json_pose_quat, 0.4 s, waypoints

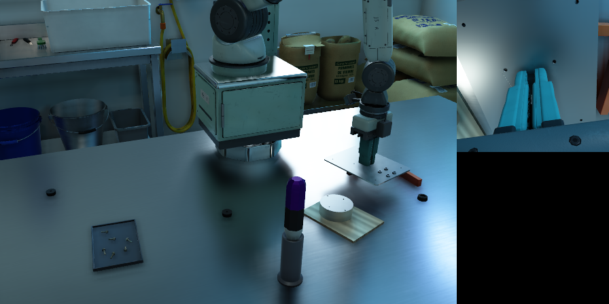R 298 199 825, 0 0 -100, -27 96 0, 8. Camera 1160 -483 1364, -84 30 -44, 34 94 -1
{"arm": {"position": [0.298, 0.199, 0.825], "rotation": [0.000, -0.138, 0.990, 0.001], "gripper": 0.008}}

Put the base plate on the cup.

{"arm": {"position": [0.381, 0.104, 0.825], "rotation": [0.000, -0.177, 0.984, 0.001], "gripper": 0.000}}
